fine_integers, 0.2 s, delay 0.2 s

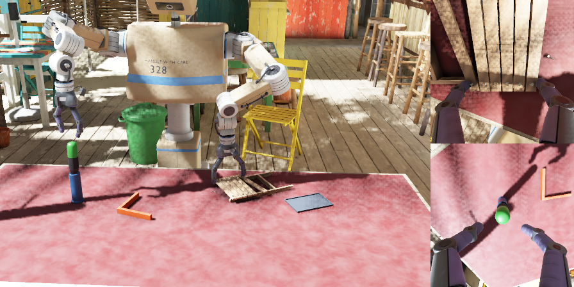R 474 -315 271, 0 0 -100, 50 87 0, 64, tips 0 -41 146, 0 40 146. L 303 233 33, -3 5 -100, 47 -88 -6, 111, tips 0 65 147, 0 -63 148. Base. Camera 1936 271 828, -93 -5 -37, -6 100 0
47366,-31494,27077,8126,30324,-35,6420,0,-4064,14584,0,4017,14599,30306,23319,3285,-29933,-7452,252,11114,0,6456,14716,0,-6318,14827,0,0,0

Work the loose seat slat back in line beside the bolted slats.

47354,-31554,27073,8127,30322,-24,6438,0,-4085,14580,0,4069,14596,30269,23273,3264,-29999,-7485,232,4326,0,3727,14812,0,-2219,14781,-1,-9,-1
